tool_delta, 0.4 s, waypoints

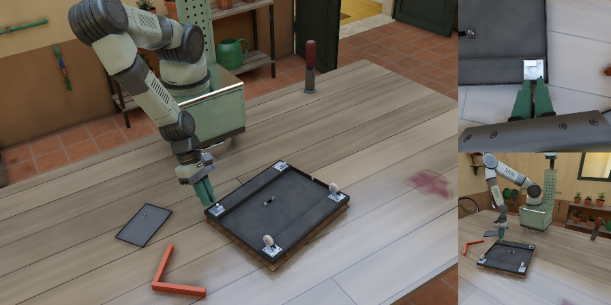R -130 809 907, 27 92 -29, -63 -6 -77, 9. Camera 869, -5 58 81, 100 9 0

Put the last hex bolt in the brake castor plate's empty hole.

R471540480505488444501
